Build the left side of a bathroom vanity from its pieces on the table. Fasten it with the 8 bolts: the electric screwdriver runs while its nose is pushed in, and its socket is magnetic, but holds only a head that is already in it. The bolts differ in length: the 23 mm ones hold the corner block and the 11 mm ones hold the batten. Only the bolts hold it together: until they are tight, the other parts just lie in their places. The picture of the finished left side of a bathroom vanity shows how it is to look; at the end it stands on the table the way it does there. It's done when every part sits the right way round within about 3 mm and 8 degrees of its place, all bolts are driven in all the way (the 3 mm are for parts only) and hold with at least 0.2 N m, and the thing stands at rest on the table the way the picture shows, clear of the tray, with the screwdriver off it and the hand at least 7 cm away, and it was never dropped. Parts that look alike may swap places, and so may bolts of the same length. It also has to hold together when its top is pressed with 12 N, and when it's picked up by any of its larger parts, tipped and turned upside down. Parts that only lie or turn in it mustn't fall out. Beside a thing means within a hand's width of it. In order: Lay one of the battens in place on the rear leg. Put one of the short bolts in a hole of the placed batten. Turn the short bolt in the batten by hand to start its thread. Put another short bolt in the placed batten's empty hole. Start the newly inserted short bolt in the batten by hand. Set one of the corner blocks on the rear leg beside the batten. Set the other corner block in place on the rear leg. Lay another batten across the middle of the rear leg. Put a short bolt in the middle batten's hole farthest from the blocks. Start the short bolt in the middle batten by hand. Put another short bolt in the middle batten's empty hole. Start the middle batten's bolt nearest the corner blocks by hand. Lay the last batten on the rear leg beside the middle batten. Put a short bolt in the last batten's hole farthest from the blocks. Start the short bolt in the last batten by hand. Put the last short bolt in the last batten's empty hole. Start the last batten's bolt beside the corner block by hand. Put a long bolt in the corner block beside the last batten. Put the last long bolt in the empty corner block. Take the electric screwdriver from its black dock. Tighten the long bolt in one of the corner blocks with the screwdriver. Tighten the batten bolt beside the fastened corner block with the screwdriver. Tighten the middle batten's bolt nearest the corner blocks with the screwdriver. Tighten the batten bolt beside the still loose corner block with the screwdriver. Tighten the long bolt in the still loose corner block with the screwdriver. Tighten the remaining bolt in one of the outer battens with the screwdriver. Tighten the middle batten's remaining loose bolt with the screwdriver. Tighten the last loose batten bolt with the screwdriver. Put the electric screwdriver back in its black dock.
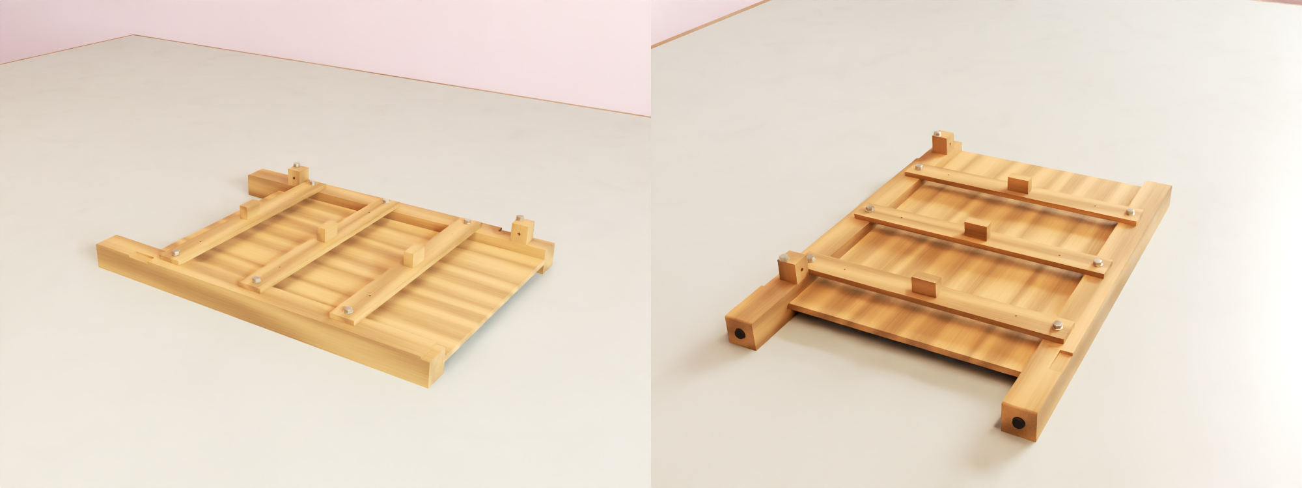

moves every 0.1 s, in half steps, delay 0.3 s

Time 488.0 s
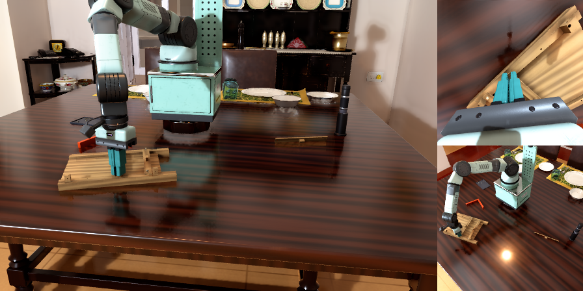C519 R432597477499600501404499526006e418486538

R502502501500540500500
R502502501500582500500
R500502500500594500500
R499502502501594503500
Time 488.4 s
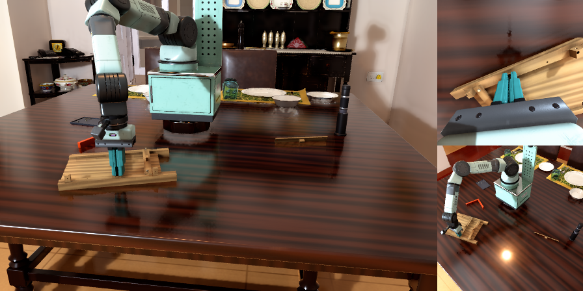C519 R432597477499600501401499512006e417487539

R499502502501596503500
R500502500499596502500
R499502502500594500500
R500502500502592501500
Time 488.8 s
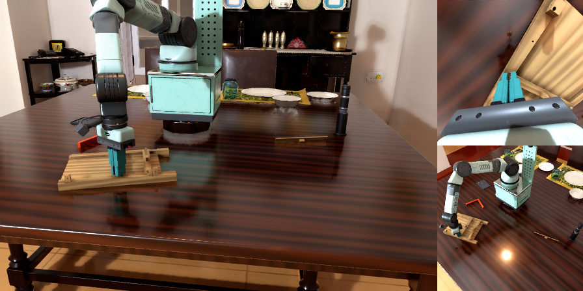C519 R432597477499600501432499573006e423484537

R500502500501594503500
R500500500499594502500
R500500500499594502500
R500502500501592503500
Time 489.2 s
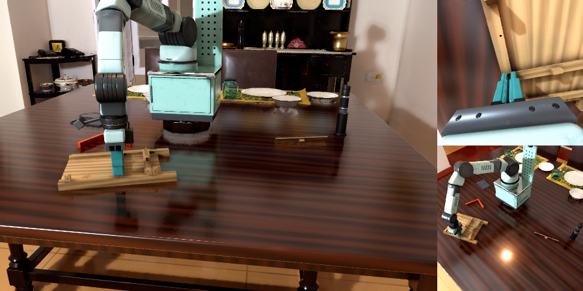C519 R432597477499600501495499600006e428481535

R500502500501594503500
R499502502499594502500
R499500502500594500500
R499502502500592500500
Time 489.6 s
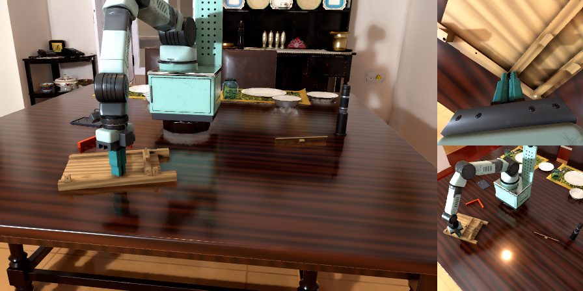C519 R432597477499600501561500580006e435480534

R499502502501594503500
R500502500501594503500
R499502502502592501500
R499502502500592500500
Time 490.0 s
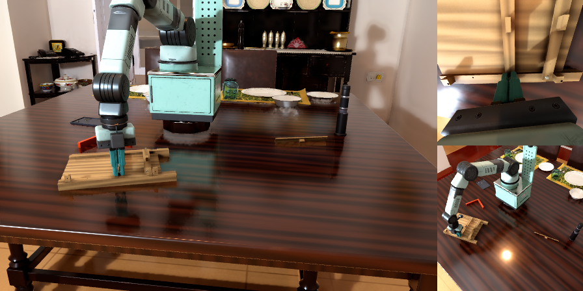C519 R432597477499600501598501520006e441479532

R499502502499594502500
R499502502501594503500
R499502502501594503500
R499502502502594501500
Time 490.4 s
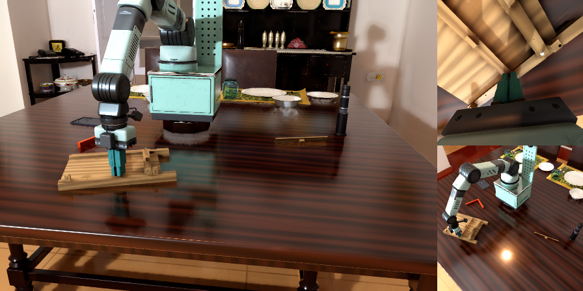C519 R432597477500600501588501453006e447479531

R501502503500592500500
R502502501499592502500
R502502501501596503500
R502502501502596501500
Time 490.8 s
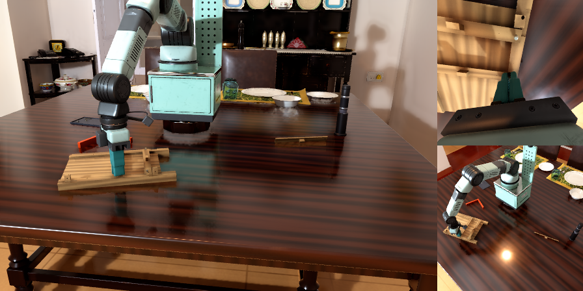C519 R432597477500600501537501407006e453480530

R502502501500592500500
R502502501499590502500
R502502501501592503500
R502502501502594501500
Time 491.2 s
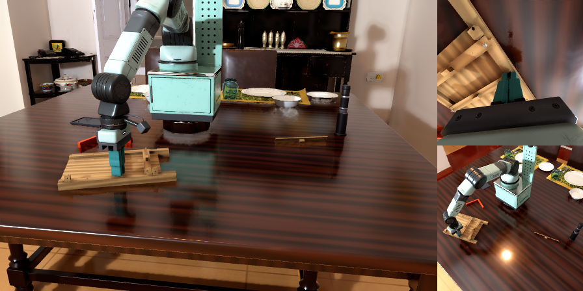C519 R432597478500600501468501405006e460482529

R502502501500594500500
R500502500499596502500
R500502500499594502500
R500502500500594500500
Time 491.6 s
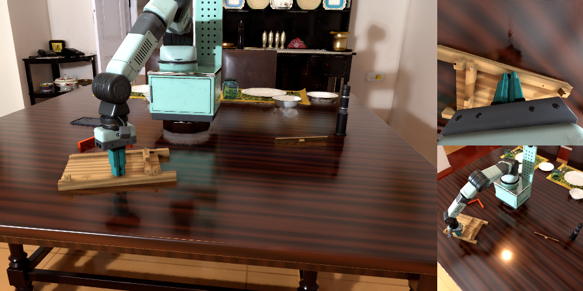C519 R432597478499600501415500448006e466485529

R500502500500592500500
R500502500501594503500
R500500500501574503500
R500500500500538500500
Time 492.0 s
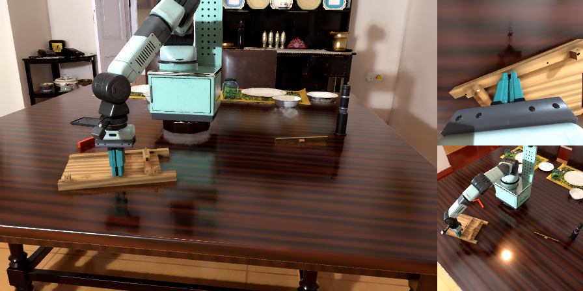C519 R432597478500600501403499524006e470488529

R500500500500510500500
hold
hold
hold
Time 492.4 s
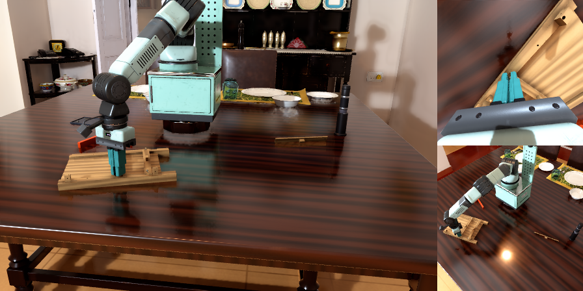C519 R432597478499600501412499548006e473490528

hold
R500500500500500500514
hold
hold
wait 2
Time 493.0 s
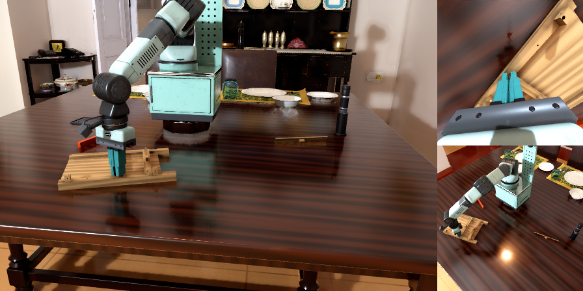C519 R432597478499600501412499547017e473490528

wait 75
R500496500
R500484500498500499500
R500478500498486499500
R500488500498450499500
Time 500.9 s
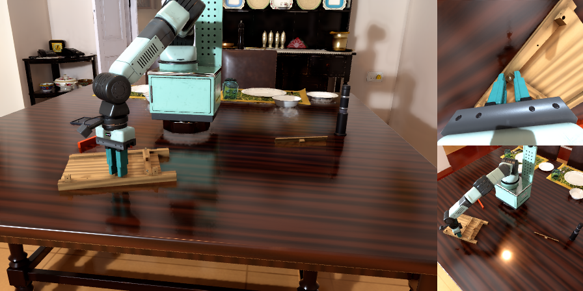C519 R432597478499600501412499547020e473490529

R500498500500418500500
R500500500500406500500
R500500500500406500500
R500500500500404500500
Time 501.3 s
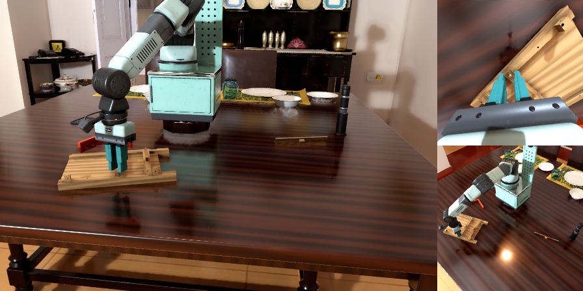C519 R432594478500600500403500525020e471485529

R500500500500406500500
R500498500500406500500
R500498500500406500500
R502500501501406498500
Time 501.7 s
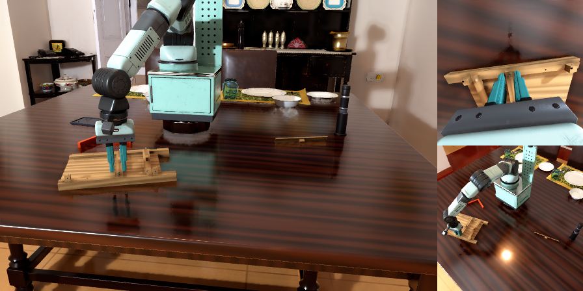C519 R432594478499600500410499455020e465482530

R500500500501404498500
R498500499500404500500
R500500500500404500500
R502500501500408500500
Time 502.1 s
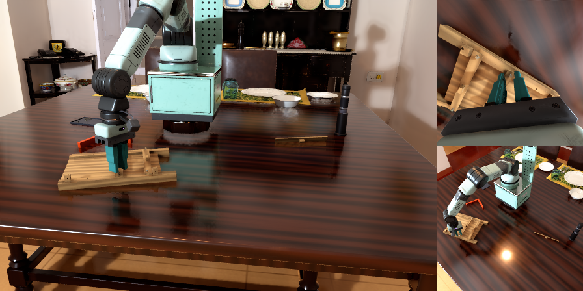C519 R432594478500600500460500408020e459479530

R500500500500408500500
R500500500500406500500
R500500500500404500500
R500500500500404500500
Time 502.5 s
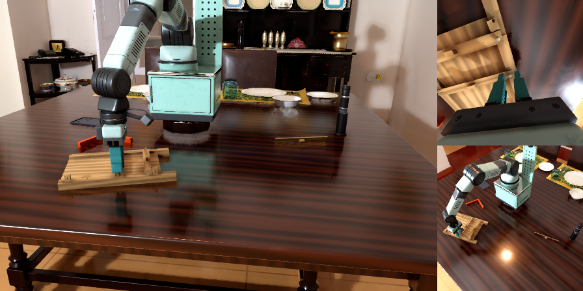C519 R432594478499600500529500404020e453477531

R500500500501406498500
R499500502501408498500
R499500502500404500500
R500500500500406500500
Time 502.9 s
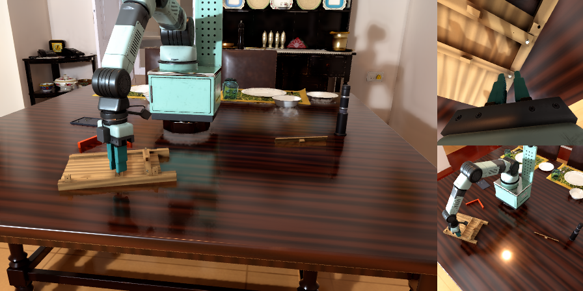C519 R432594477500600500589500454020e446476532

R500500500500406500500
R500500500500408500500
R500500500500406500500
R500500500500406500500
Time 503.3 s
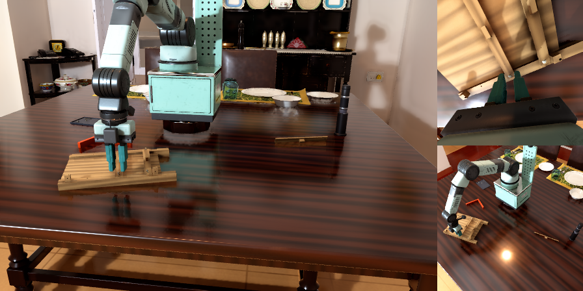C519 R432594478500600500597500523020e439476534

R500502500500406500500
R500502500500406500500
R500500500500404500500
R500498500500406500500
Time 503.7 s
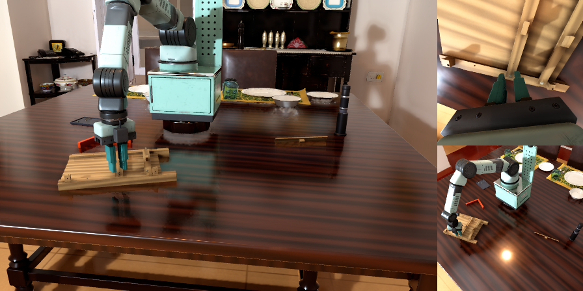C519 R432594478500600500560500580020e433477535

R500500500500406500500
R500500500500408500500
R500500500500406500500
R500500500500404500500
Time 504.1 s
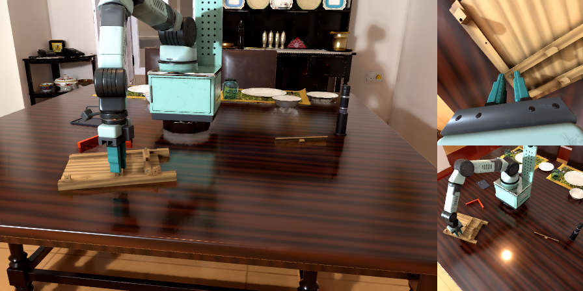C519 R432594478500600500501500600020e427479537

R500500500500404500500
R500500500500416500500
R500502500500450500500
hold
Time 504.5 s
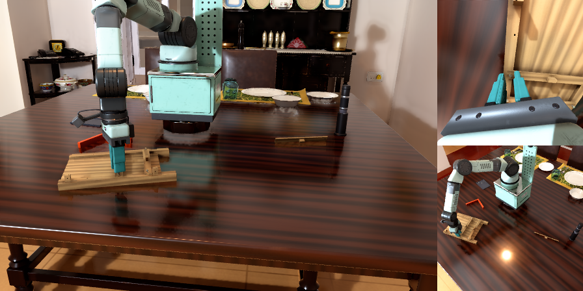C519 R432594478499600500429500571020e421482538

hold
hold
hold
hold
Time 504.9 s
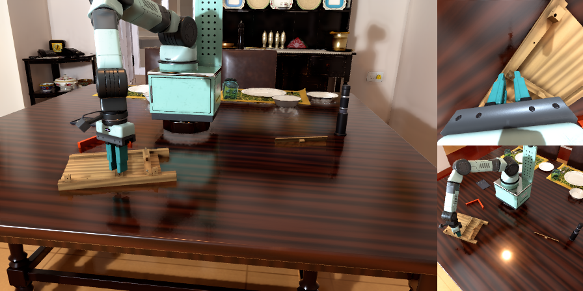C519 R432594478499600500415500553020e419483539

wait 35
R500500500500508500500
R500500500500542500500
R500498500500578500500
R500498500500594500500
R500500500500594500500
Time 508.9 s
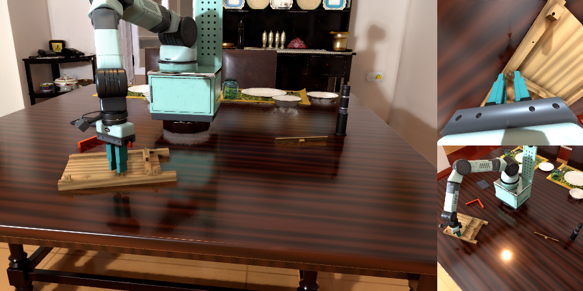C519 R432594478500600500423500564020e420482538

R500500500500594500500
R501500498500596500500
R502500501500596500500
R500500500500594500500
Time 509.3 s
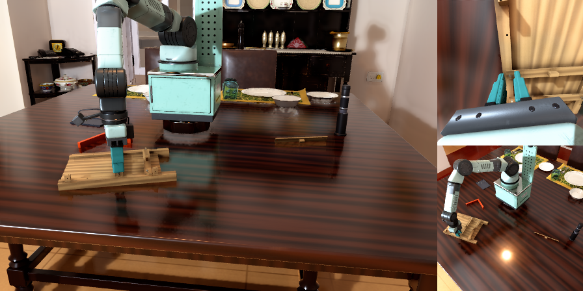C519 R432594478500600500483500599020e426479537

R500504500500566500500
R500508500500526500500
R499510502498506499500
R500508500
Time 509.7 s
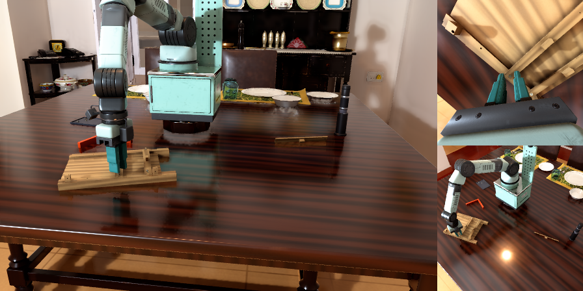C519 R432594477500600500545500589020e432478535

R500508500
R500506500500500500486
hold
hold
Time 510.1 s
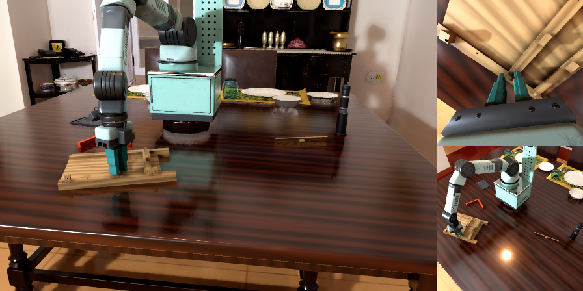C519 R432596478500600499547501588020e431479535

hold
hold
R500502500500500500497
hold
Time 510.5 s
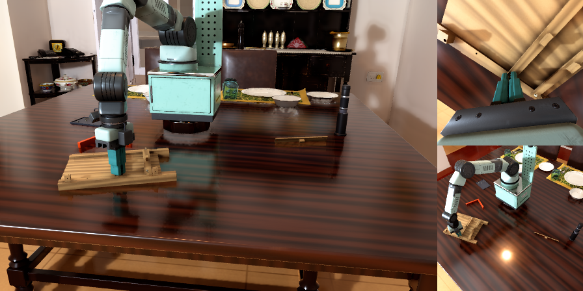C519 R432597478500600499548501588007e431479535

hold
hold
hold
hold
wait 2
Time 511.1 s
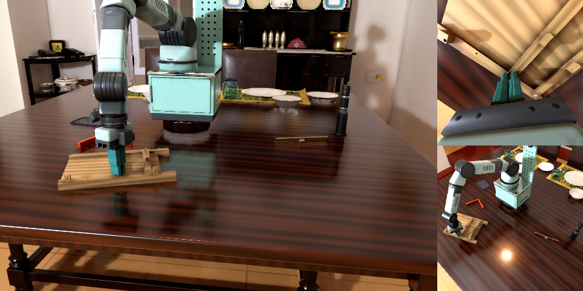C519 R432597478500600499548501588006e431479535

hold
hold
hold
hold
hold
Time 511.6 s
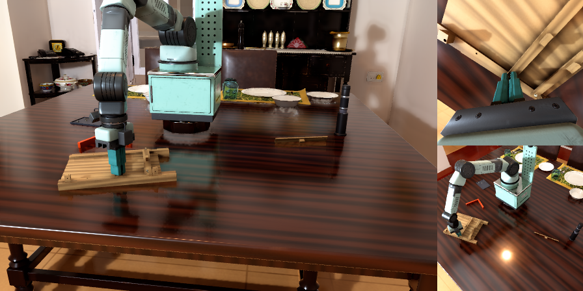C519 R432597478500600499548501588006e431479535

hold
hold
hold
hold
hold
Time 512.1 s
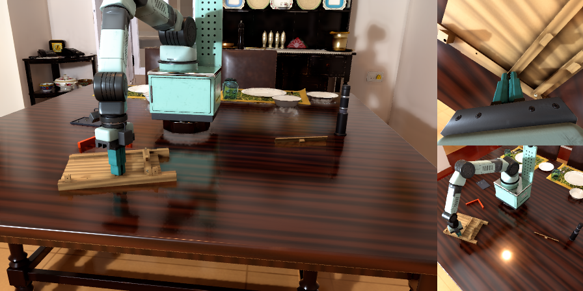C519 R432597478500600499548501588006e431479535

hold
hold
hold
hold
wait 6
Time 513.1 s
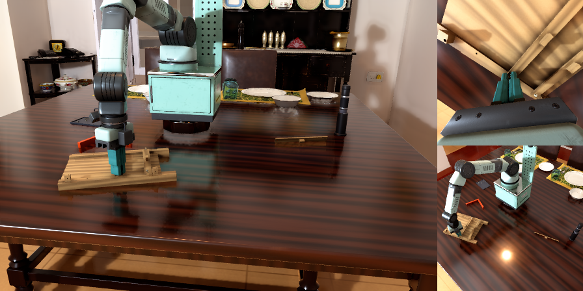C519 R432597478500600499548501588006e431479535

hold
hold
hold
hold
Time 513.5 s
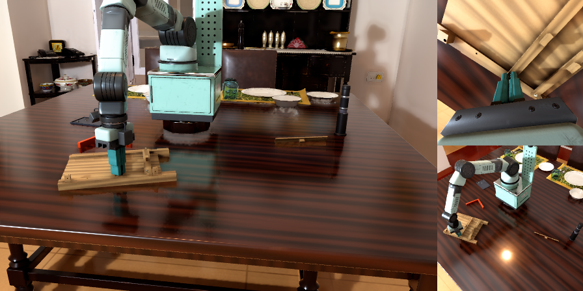C519 R432597478500600499548501588006e431479535

hold
hold
hold
hold
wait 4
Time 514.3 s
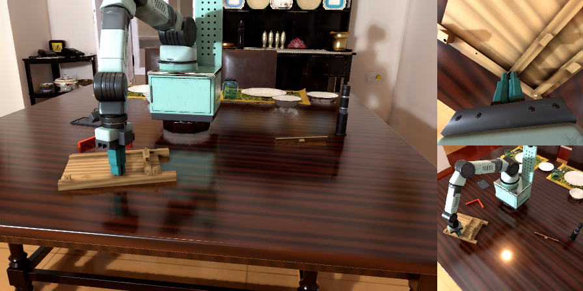C519 R432597478500600499548501588006e431479535

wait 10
R500502500500500500514
hold
hold
hold
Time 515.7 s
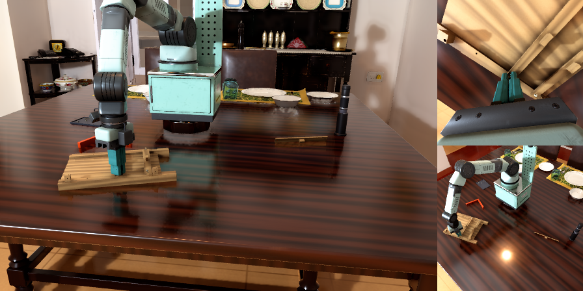C519 R432597478500600499548501588006e431479535

hold
hold
hold
hold
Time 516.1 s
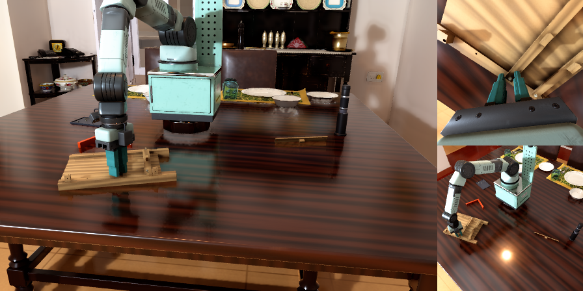C519 R432597478500600499548501588020e431479535

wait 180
R504484505500502500500
R509462508503506499500
R525446519506524502500
R550442533512548503500
R569450544517558504500
R579460551517560504500
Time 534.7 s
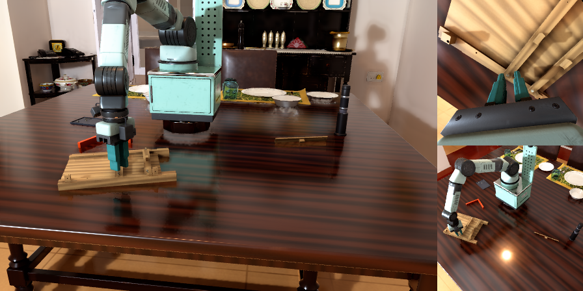C519 R434590480500600501555499584020e434473537

R581472554514556507500
R583480556512550508496
R589484557512546508500
R586486558512542508500
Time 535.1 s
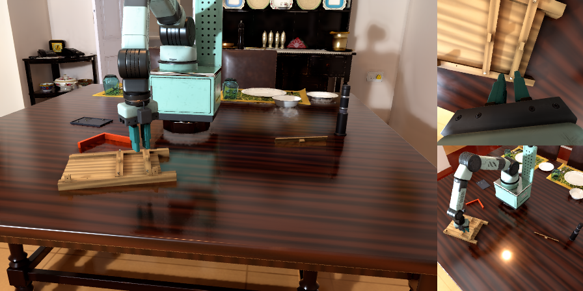C519 R453581492499599513587495549020e448463539

R589486557510540507500
R589488557509538508500
R589492557508536510500
R591496558508536510500
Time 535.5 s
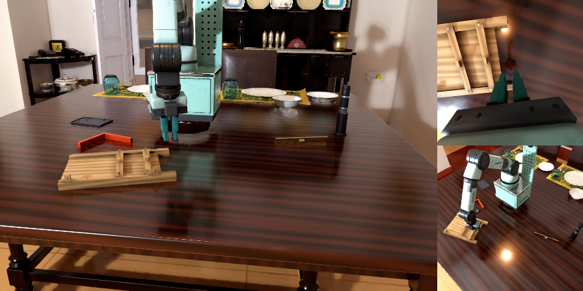C519 R469578503499598520597497522016e462456542

R594498561508536510500
R590500563508534510500
R587502561506534509500
R588506556506534509500
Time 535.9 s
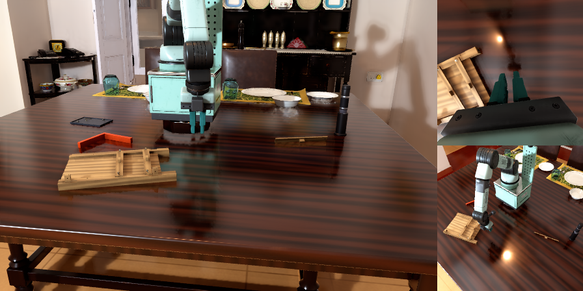C519 R489577516497597526600504495016e477453546

R586506551507532512500
R590506553507532512500
R591504554505534511500
R592504557506534513500
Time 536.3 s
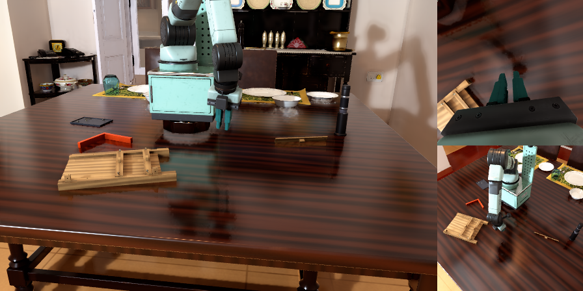C519 R508578529497595531595513471016e491453551

R589506557506534513500
R589510557506534513500
R590512556504534515500
R593514555504536515500
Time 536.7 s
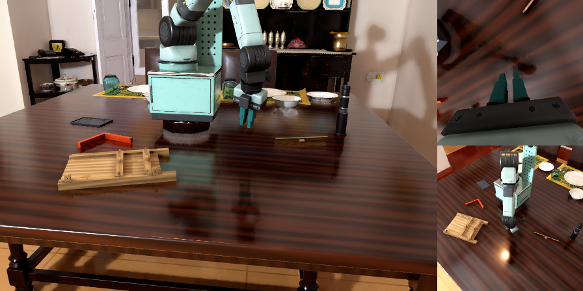C519 R527579541496594535583523449016e504456558

R590516553503538517500
R586522551505540518500
R585526549504542519500
R583532546502546523500
